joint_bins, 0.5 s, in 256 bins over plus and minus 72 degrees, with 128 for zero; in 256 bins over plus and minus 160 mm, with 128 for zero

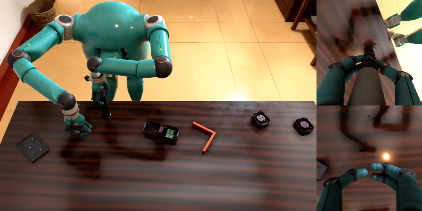R joints 111 52 -89 87 -82 76 150, 556 -120 866, 1 3 -100, 3 100 3, 5, tips 0 -12 129, 12 10 130, -12 11 131. L joints 112 35 -76 112 -87 86 -108, 364 -36 899, 0 -1 -100, -87 50 0, 24, tips 0 22 145, 12 -18 146, -12 -20 146. Torso joints 418. Base. Camera 1257 242 1935, -64 1 -77, 0 100 1

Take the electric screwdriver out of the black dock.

128 128 128 128 128 128 128 9 128 128 128 128 128 128 128 128 128 141 132 142 123 147 141 125 19 128 128 128 128 128 128 128 128 128 128 128 128 128
